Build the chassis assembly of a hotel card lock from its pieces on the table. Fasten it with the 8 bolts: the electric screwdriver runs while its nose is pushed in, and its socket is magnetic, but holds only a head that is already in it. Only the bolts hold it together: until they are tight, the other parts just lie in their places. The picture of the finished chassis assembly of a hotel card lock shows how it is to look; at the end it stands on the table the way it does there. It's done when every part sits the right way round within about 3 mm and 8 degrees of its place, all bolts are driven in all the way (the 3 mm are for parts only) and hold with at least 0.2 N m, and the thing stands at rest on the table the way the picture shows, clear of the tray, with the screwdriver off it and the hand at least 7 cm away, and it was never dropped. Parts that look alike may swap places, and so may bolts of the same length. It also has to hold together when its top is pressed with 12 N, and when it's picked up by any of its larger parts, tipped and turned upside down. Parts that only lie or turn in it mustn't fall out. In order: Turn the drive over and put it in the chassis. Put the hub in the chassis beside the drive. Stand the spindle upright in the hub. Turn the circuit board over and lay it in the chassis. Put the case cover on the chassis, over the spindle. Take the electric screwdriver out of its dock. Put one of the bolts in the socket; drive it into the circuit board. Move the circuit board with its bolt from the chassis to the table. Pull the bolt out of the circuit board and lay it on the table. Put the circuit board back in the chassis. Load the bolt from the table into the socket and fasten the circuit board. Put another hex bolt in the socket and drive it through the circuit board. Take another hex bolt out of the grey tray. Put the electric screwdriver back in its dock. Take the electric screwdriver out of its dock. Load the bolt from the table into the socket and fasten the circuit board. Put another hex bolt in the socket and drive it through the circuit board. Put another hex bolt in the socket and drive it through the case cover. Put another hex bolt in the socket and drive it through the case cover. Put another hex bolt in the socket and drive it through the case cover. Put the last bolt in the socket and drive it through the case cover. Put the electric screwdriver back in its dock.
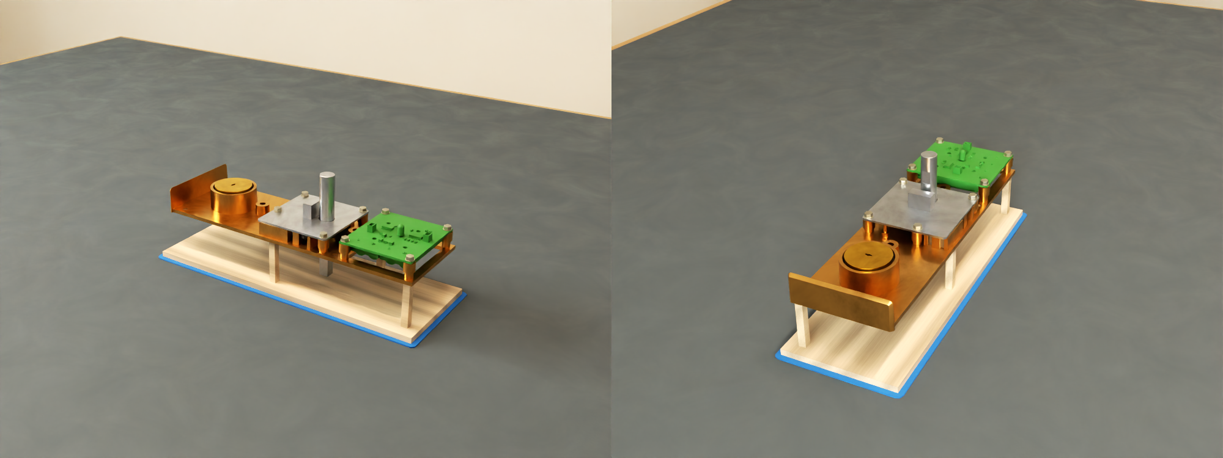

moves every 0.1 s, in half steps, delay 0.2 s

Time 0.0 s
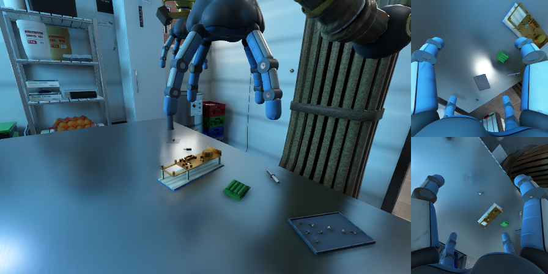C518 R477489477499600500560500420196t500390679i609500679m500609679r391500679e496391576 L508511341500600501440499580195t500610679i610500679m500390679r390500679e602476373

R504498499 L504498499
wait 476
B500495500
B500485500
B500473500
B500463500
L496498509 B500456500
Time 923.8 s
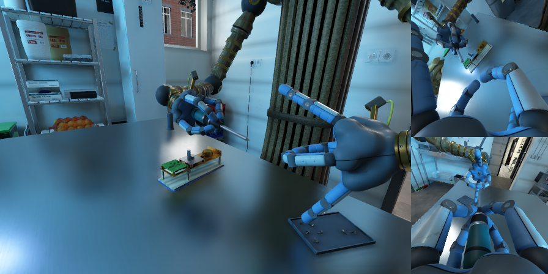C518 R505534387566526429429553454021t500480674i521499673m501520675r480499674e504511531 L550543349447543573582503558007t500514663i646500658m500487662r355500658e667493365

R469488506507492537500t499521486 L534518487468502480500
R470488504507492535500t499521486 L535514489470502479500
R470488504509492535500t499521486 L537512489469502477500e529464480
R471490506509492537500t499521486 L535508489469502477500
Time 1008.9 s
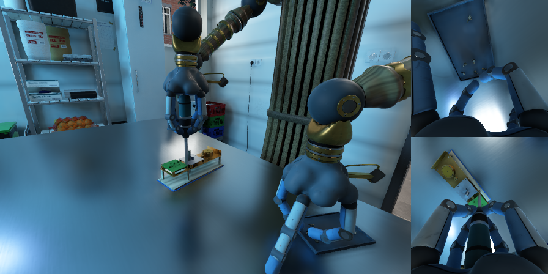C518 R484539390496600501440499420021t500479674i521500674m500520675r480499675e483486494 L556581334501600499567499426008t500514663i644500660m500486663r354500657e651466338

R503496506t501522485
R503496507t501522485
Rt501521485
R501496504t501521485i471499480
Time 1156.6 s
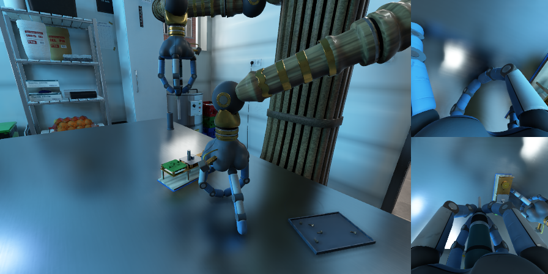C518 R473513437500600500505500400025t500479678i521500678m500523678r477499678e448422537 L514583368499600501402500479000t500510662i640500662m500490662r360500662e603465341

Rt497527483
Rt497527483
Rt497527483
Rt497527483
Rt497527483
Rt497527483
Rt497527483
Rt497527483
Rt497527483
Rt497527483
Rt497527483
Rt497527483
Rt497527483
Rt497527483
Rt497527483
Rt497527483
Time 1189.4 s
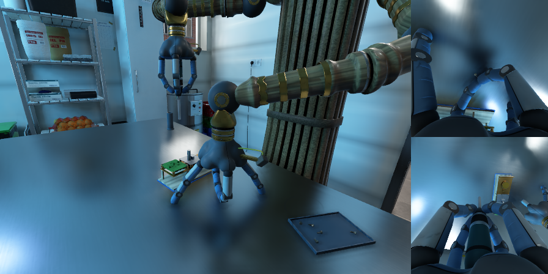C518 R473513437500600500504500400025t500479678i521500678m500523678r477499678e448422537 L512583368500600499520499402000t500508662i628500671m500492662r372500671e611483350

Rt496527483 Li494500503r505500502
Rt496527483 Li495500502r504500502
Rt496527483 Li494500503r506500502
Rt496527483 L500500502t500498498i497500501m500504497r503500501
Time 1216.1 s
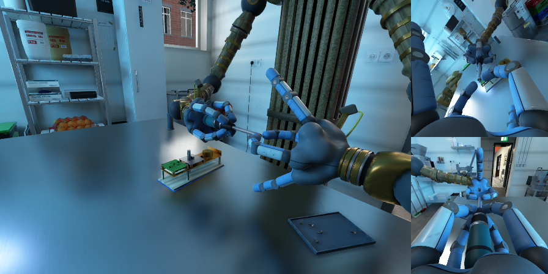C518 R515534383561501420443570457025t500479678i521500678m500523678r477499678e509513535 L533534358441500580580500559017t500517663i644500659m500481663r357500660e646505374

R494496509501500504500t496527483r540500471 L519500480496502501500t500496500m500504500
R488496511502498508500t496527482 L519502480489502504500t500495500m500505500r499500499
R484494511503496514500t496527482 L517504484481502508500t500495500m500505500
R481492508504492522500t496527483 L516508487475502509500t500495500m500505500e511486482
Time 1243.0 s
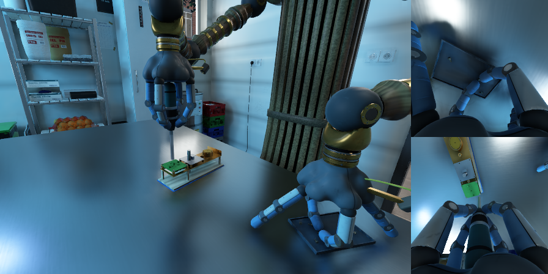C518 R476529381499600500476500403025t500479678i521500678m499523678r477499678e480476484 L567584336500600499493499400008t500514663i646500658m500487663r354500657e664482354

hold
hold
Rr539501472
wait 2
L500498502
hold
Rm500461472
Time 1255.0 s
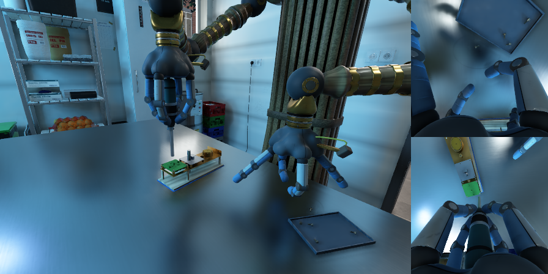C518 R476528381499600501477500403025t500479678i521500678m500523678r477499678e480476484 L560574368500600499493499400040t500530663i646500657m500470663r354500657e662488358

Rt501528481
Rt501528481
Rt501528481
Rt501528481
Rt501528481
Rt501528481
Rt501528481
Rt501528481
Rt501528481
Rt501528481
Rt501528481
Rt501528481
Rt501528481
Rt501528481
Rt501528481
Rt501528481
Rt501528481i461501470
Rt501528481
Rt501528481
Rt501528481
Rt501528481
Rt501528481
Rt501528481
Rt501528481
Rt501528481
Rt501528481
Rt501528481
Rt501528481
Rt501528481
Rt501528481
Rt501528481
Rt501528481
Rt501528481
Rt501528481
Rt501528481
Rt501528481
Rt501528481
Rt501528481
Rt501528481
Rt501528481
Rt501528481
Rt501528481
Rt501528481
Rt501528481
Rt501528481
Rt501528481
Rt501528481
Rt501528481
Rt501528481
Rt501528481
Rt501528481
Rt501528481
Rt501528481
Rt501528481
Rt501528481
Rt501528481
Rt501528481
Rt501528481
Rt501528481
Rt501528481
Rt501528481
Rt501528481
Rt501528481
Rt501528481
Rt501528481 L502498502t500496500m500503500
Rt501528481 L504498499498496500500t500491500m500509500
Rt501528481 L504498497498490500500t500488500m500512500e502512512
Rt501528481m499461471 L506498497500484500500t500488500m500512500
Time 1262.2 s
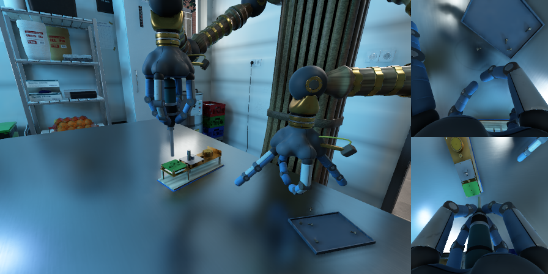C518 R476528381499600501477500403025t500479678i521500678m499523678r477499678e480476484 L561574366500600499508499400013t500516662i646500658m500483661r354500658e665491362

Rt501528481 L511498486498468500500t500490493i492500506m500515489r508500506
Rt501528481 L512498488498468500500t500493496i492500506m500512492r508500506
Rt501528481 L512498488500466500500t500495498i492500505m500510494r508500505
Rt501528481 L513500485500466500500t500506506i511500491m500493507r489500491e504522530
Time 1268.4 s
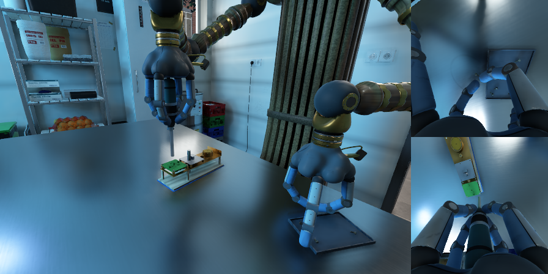C518 R476528381499600501477500403025t500479678i521500678m499523678r477499678e480476484 L571582356501600499584499445007t500513663i646500657m500487663r354500658e673498376

Rt501528482 L501508506
Rt501528482 L500506502
Rt501528482 L500504502
Rt501528482
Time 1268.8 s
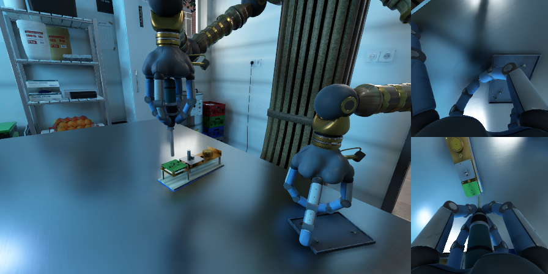C518 R476528381499600501477500403025t500479678i521500678m499523678r477499678e480476484 L572584358501600499584499445007t500513663i646500657m500487663r354500658e674498376

Rt501528482
Rt501528482
Rt501528482
Rt501528482
Rt501528482
Rt501528482
Rt501528482
Rt501528482
Rt501528482
Rt501528482
Rt501528482
Rt501528482
Rt501528482
Rt501528482
Rt501528482
Rt501528482
Rt501528482
Rt501528482
Rt501528482
Rt501528482
Rt501528482
Rt501528482 Lt500499500m500501500
Rt501528482 Lt500495500m500505500
Rt501528482
Rt501528482 Lt500495500m500505500
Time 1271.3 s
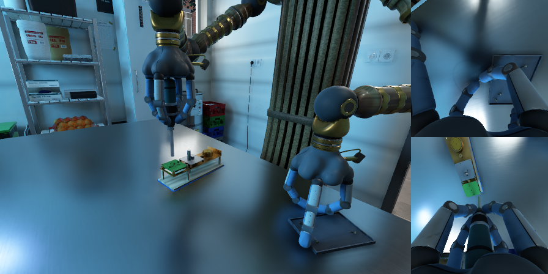C518 R476528381499600501477500403025t500479678i521500678m499523678r477499678e480476484 L572585357501600499584499445006t500513663i646500657m500487663r354500658e674498376

Rt501528482 Lt500499499i499500501m500501499
Rt501528482 Li497500503m500501498r502500502
Rt501528482 Li496500503r504500503
Rt501528482 Lt500500499i498500502r504500504
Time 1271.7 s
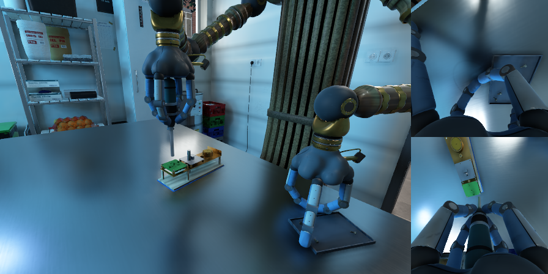C518 R476528381499600501477500403025t500479678i521500678m499523678r477499678e480476484 L572585357501600499584499445000t500509663i646500658m500490664r354500658e674498376

Rt501528482i461500471 Li498500501r503500503
Rt501528482 Li498500502r502500502
Rt501528482 Lr500500499
Rt501528482 L500494502i498500501r499500499
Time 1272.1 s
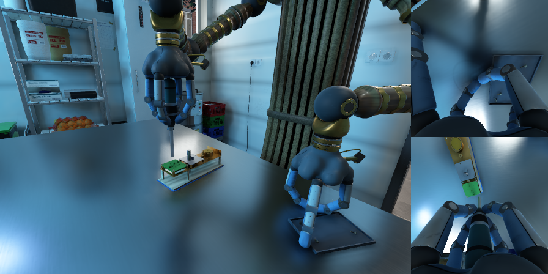C518 R476528381499600501477500403025t500479678i521500678m499523678r477499678e480476484 L572585357501600499584499445000t500510663i642500661m500490663r358500661e674498376

Rt501528482 L500488502i501500499r501500500
Rt501528482 L500488502i501500499
Rt501528482 Li499500500
Rt501528482 Li498500501
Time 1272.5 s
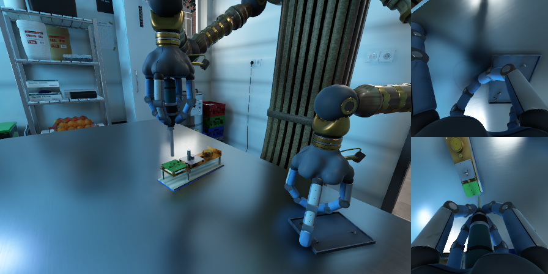C518 R476528381499600501477500403025t500479678i521500678m499523678r477499678e480476484 L572584357501600499583499445000t500510663i641500662m500490663r359500662e674498376

Rt501528482
Rt501528482
Rt501528482
Rt501528482
Rt501528482
Rt501528482
Rt501528482
Rt501528482
Rt501528482 L501494504
Rt501528482 L499488504
Rt501528482 L490484510
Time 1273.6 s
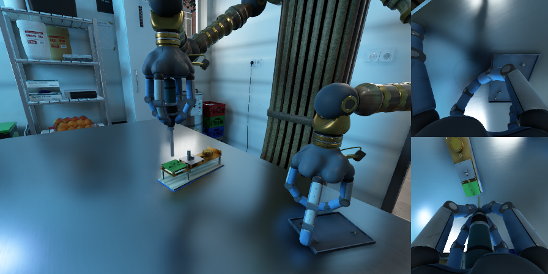C518 R476528381499600501477500403025t500479678i521500678m499523678r477499678e480476484 L572583358501600499584499445000t500510663i640500662m500490663r360500662e674498376

Rt501528482 L477482519
Rt501528482 L461488528
Rt501528482 L448496537
Rt501528482 L443500540
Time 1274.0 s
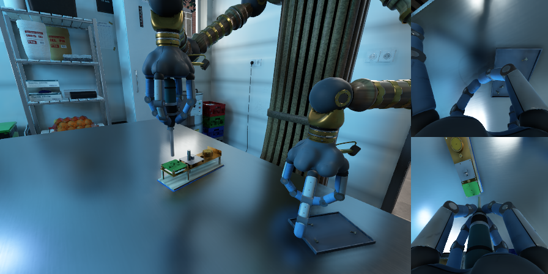C518 R476528381499600501477500403025t500479678i521500678m499523678r477499678e480476484 L567580361501600499584499445000t500510663i640500662m500490663r360500662e670499375

Rt501528482 L443500540
Rt501528482 L454504534
Rt501528482 L468510525
Rt501528482 L483516516
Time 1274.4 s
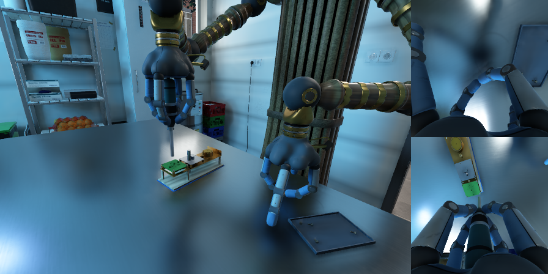C518 R475528381499600501477500403025t500479678i521500678m499523678r477499678e480476484 L555581369501600499584499445000t500510663i640500662m500490663r360500662e659504376

Rt501528482 L495518507
Rt501528482 L500512502
Rt501528482 L500504502
Rt501528482 L500500502
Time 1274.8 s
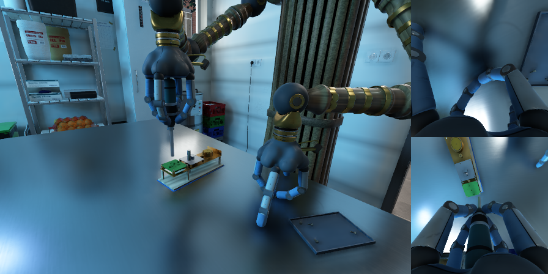C518 R476528381499600501477500403025t500479678i521500678m499523678r477499678e480476484 L553584370501600499584499445000t500510663i640500662m500490663r360500662e657505377

Rt501528482
Rt501528482
Rt501528482 Lt500501500m500499500
Rt501528482
Rt501528482 Lt500502500m500497500
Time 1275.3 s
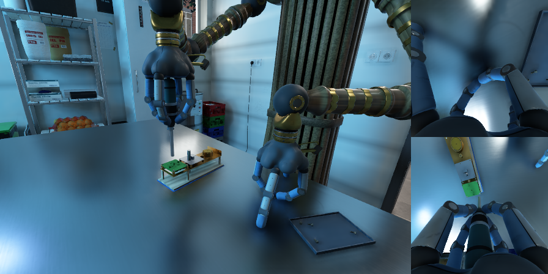C518 R476528381499600501477500403025t500479678i521500678m499523678r477499678e480476484 L553585370501600499584499445001t500510662i640500662m500490663r360500662e657505377

Rt501528482 Lt500504500i503500498m500497500r497500498
Rt501528482 Li504500497m500497500r496500497
Rt501528482 Li505500497r495500497
Rt501528482
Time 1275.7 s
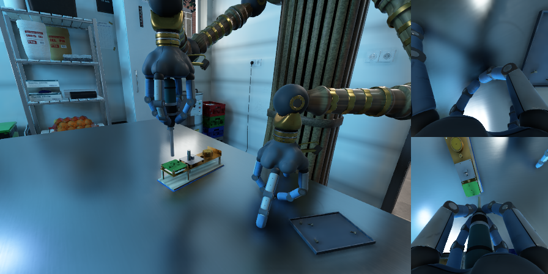C518 R476528381499600501477500403025t500479678i521500678m499523678r477499678e480476484 L553585370501600499584499445007t500514662i642500661m500487662r358500661e657505377

Rt501528482 Li502500498r498500498
Rt501528482 L500496500r499500499
Rt501528482 L497492496i502500498
Rt501528482 L495490495i503500497
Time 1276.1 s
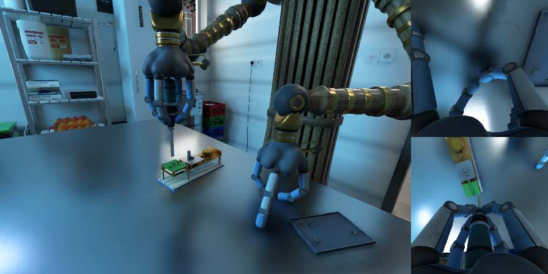C518 R476528381499600501477500403025t500479678i521500678m499523678r477499678e480476484 L553585370501600499584499445009t500514662i643500660m500486662r355500658e657505377

Rt501528482 L495492493
Rt501528482 L492494491i504500496
Rt501528482 L492496491
Rt501528482 L495496495
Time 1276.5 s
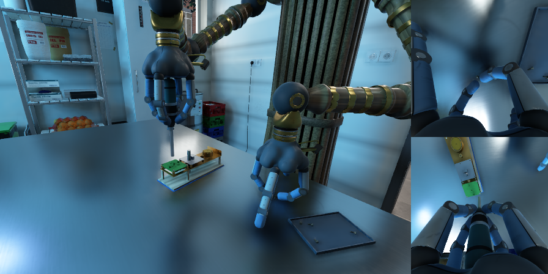C518 R476528381499600501477500403025t500479678i521500678m499523678r477499678e480476484 L551583368501600499584499445009t500514662i642500661m500486662r354500657e655505376

Rt501528482
Rt501528482
Rt501528482
Rt501528482
Rt501528482
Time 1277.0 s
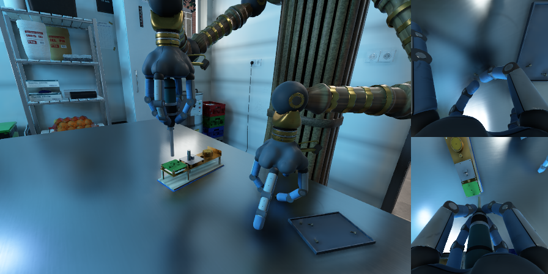C518 R476528381499600501477500403025t500479678i521500678m499523678r477499678e480476484 L551583367501600499584499445009t500514662i642500661m500486662r354500657e654505375

Rt501528482
Rt501528482
Rt501528482 L500498502
Rt501528482
Rt501528482
Rt501528482
Rt501528482
Rt501528482
Rt501528482
Rt501528482
Rt501528482
Rt501528482
Rt501528482
Rt501528482
Rt501528482
Rt501528482
Rt501528482
Rt501528482
Rt501528482
Rt501528482
Rt501528482
Rt501528482
Rt501528482
Rt501528482
Rt501528482
Rt501528482
Rt501528482
Rt501528482
Rt501528482 L502500502
Rt501528482 L503504504
Rt501528482 L503506506
Rt501528482 L503508506
Rt501528482 L503508504
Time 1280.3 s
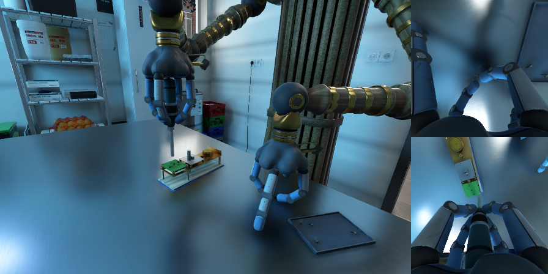C518 R476528381499600501477500403025t500479678i521500678m499523678r477499678e480476484 L551584367501600499584499445009t500514662i642500661m500486662r354500657e655505375

Rt501528482 L501506504
Rt501528482 L500504502
Rt501528482 Li504500497
Rt501528482 Lt500496501m500504501
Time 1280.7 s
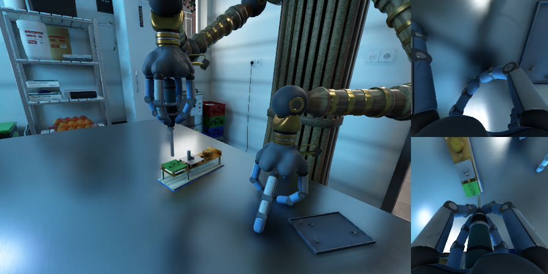C518 R476528381499600501477500403025t500479678i521500678m499523678r477499678e480476484 L551585367501600499584499445008t500514662i642500661m500486662r354500657e655505376

Rt501528482
Rt501528482 Lt500496501m500504501
Rt501528482 Lt500496500m500504500
Rt501528482 Lt500501500m500501500
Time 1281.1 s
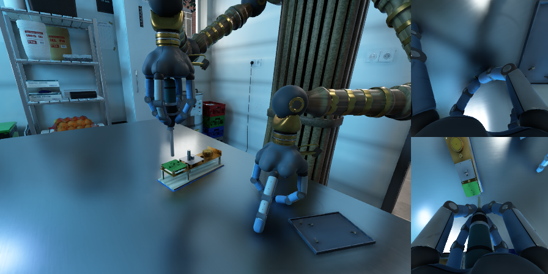C518 R476528381499600501477500403025t500479678i521500678m499523678r477499678e480476484 L551585367501600499584499445000t500510662i646500658m500490662r354500657e655505376

Rt501528482 Lt500498499i497500502m500503498r503500502
Rt501528482 L503500504t500497498i493500506m500506496r508500506
Rt501528482 L503494504i492500506r508500506
Rt501528482 L503490506i492500506r508500506
Rt501528482 L503490506t500497498i492500506r508500506
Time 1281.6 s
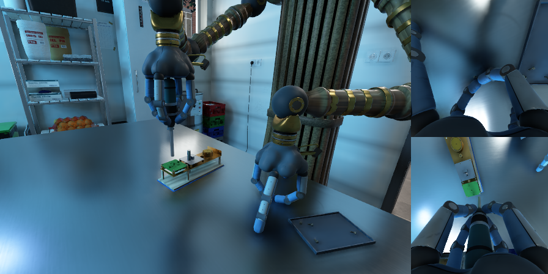C518 R476528381499600501477500403025t500479678i521500678m499523678r477499678e480476484 L551585367501600499584499445000t500508662i642500661m500492662r359500661e655505376

Rt501528482 L501492506i492500505r508500505
Rt501528482 L502492508i492500505r508500505
Rt501528482 L504492509i492500505r508500505
Rt501528482 L506494509i492500505r507500504
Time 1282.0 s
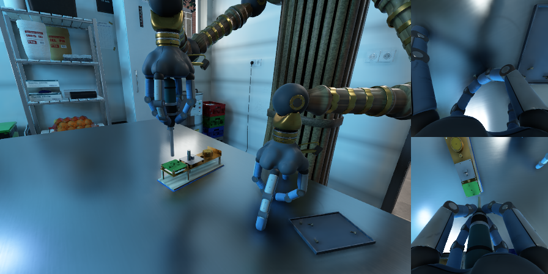C518 R476528381499600501477500403025t500479678i521500678m499523678r477499678e480476484 L551584368501600499584499445000t500508662i631500668m500493662r369500668e655505376

Rt501528482 Li491500505r507500504
Rt501528482 L503498504i491500504r507500504
Rt501528482 Li491500504
Rt501528482 L500500502i494500503
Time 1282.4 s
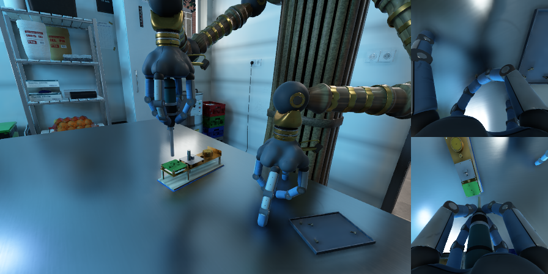C518 R476528381499600501477500403025t500479678i521500678m499523678r477499678e480476484 L552583369501600499584499445000t500508662i624500673m500493662r377500673e656505376

Rt501528482 Lt500498498i498500502m500503497r502500501
Rt501528482 Lt500502499i506500497m500499499r491500495
Rt501528482 Lt500506501i512500493m500494501r485500492
Rt501528482 Lt500506501i521500486m500493501r485500491
Rt501528482 Li520500486r485500488
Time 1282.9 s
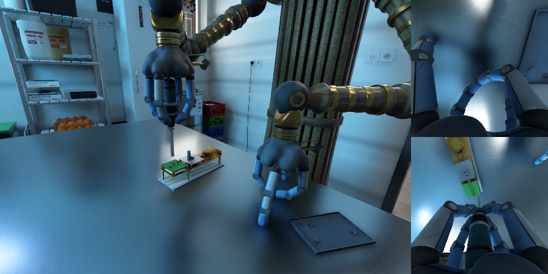C518 R476528381499600501477500403025t500479678i521500678m499523678r477499678e480476484 L552583369501600499584499445000t500509661i624500673m500492661r374500672e656505376

Rt501528482 Lm500497501r494500495
Rt501528482 L500496502
Rt501528482 L498494498
Rt501528482 L495492497r495500496
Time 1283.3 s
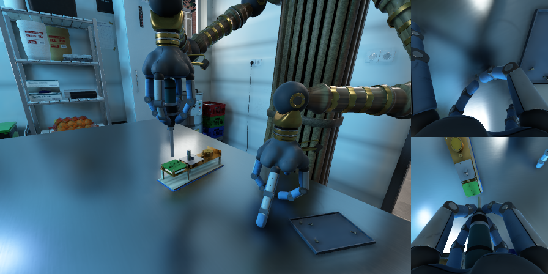C518 R476528381499600501477500403025t500479678i521500678m499523678r477499678e480476484 L552583369501600499584499445009t500514662i645500659m500485662r361500664e656505376

Rt501528482 L497492494r495500496
Rt501528482 L497492496r495500496
Rt501528482 Lr497500497
Rt501528482
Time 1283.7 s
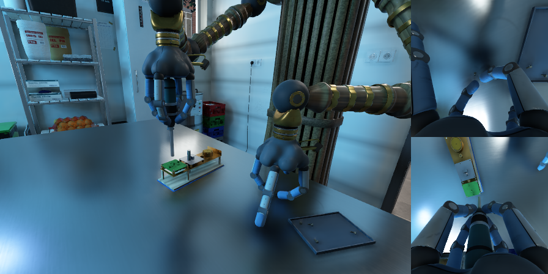C518 R476528381499600501477500403025t500479678i521500678m499523678r477499678e480476484 L551582368501600499584499445010t500514662i645500659m500485663r357500660e655504375

Rt501528482
Rt501528482
Rt501528482
Rt501528482
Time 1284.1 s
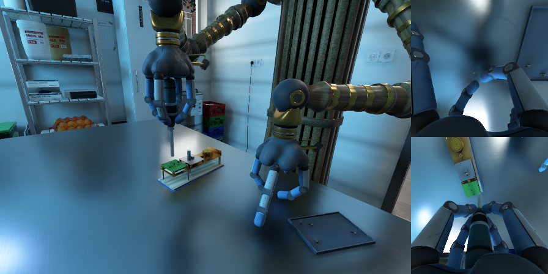C518 R476528381499600501477500403025t500479678i521500678m499523678r477499678e480476484 L551582368501600499584499445010t500514662i645500659m500485663r354500658e655504375

Rt501528482m501461472
Rt501528482
Rt501528482
Rt501528482
Rt501528482
Rt501528482
Rt501528482
Rt501528482m500461472
Rt501528482i461501471
Rt501528482
Rt501528482
Rt501528482
Rt501528482
Rt501528482
Rt501528482
Rt501528482
Rt501528482
Rt501528482
Rt501528482
Rt501528482
Rt501528482
Rt501528482
Rt501528482
Rt501528482
Rt501528482
Rt501528482 Lt500502500m500499500
Rt501528482 L503498506m500498500
Rt501528482 L506498511
Rt501528482 L509500517e504506509
